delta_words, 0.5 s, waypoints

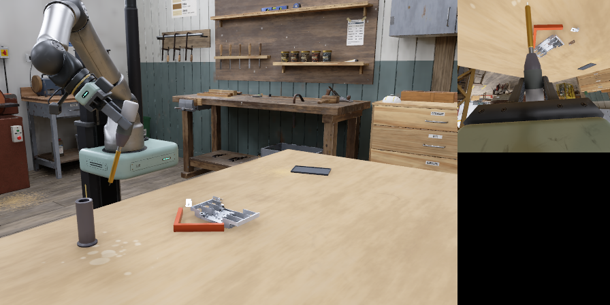R -244 139 963, 72 68 8, -11 0 99, 36. Base. Camera 430, 0 22 98, 100 0 0

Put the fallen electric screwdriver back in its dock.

R left 96 up 13 near 40 tipaway 1 cw 1 tipright 17 close 36
